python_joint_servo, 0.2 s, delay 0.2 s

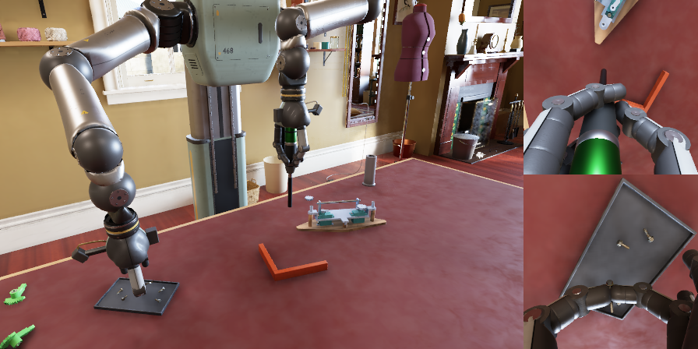R joints 57 57 -80 65 -71 -4 -78, 490 -478 794, -8 8 -99, -99 12 9, 0, tips 0 -8 128, 23 77 145, 0 6 129, -23 78 145. L joints 96 1 -103 91 -77 5 0, 475 -65 992, 2 -1 -100, 100 1 2, 22, tips 0 11 145, 23 5 140, 0 -29 148, -23 4 140. Torso joints 815. Base. Camera 1122 -569 1256, -79 50 -35, 54 84 -2
right.servo_j([1.003, 0.995, -1.390, 1.131, -1.237, -0.062, -1.364])
right.gripper.move(0.000)
right.move_thumb(0.000, -0.008, 0.128)
right.move_index(0.023, 0.077, 0.145)
right.move_middle(0.000, 0.006, 0.129)
right.move_ring(-0.023, 0.078, 0.145)
left.servo_j([1.681, 0.025, -1.791, 1.590, -1.341, 0.080, 0.001])
left.gripper.move(0.022)
left.move_thumb(0.000, 0.011, 0.145)
left.move_index(0.023, 0.005, 0.140)
left.move_middle(0.000, -0.029, 0.148)
left.move_ring(-0.023, 0.004, 0.140)
torso.move(0.815)
base.move(0.000, 0.000, 0.000)

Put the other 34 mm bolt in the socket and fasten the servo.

right.servo_j([0.949, 1.000, -1.276, 1.151, -1.281, -0.081, -0.841])
right.move_thumb(0.000, -0.003, 0.124)
right.move_index(0.023, 0.078, 0.145)
right.move_middle(0.000, -0.003, 0.124)
left.servo_j([1.682, 0.025, -1.790, 1.590, -1.342, 0.082, 0.001])
left.gripper.move(0.007)
left.move_thumb(0.000, -0.013, 0.132)
left.move_index(0.023, 0.004, 0.140)
left.move_middle(0.000, 0.009, 0.133)
left.move_ring(-0.023, 0.005, 0.140)
